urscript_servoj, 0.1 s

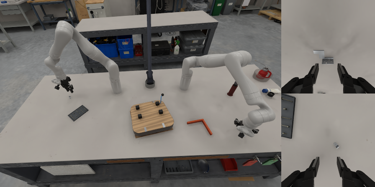R joints -58 34 33 108 -25 46 79, 124 -749 103, -1 1 -100, -44 -90 0, 45. L joints -19 58 -3 65 26 72 50, 560 605 56, -30 30 -91, -71 -71 0, 49. Camera 1043 -77 929, -71 -2 -71, 2 100 -5
servoj([-1.0209, 0.5888, 0.5771, 1.8872, -0.4277, 0.7990, 1.3722]) # right
rq_move(120) # right
servoj([-0.3294, 1.0182, -0.0599, 1.1321, 0.4546, 1.2484, 0.8708]) # left
rq_move(110) # left

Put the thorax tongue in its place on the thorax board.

servoj([-1.0541, 0.6533, 0.5810, 1.8342, -0.4888, 0.7994, 1.3034]) # right
servoj([-0.3299, 1.0173, -0.0603, 1.1331, 0.4543, 1.2473, 0.8709]) # left
